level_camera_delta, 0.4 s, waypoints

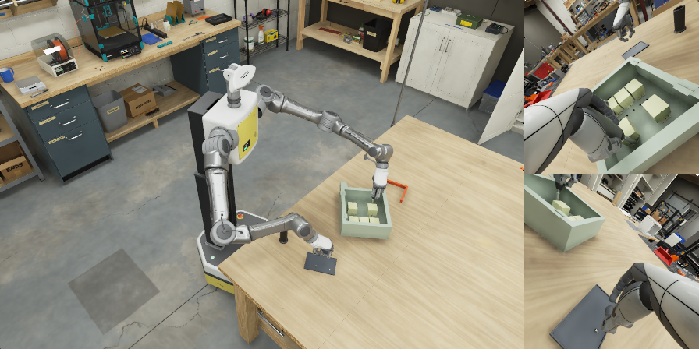R 264 1472 1036, 0 100 -1, 100 0 -9, 1, tips 18 38 122, 19 63 124, 7 47 80, -11 44 71. L 583 1424 1391, 4 100 7, 17 -8 98, 21, tips 16 -31 133, 27 -68 134, 7 -70 134, -11 -46 60. Base. Camera 1554, -1 68 74, 100 1 0

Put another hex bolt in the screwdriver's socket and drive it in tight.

R500500500t500500500i500499500m500500500r500500500 L499509499500500500485t493466486i497513496m499519490r500501500 B500500500
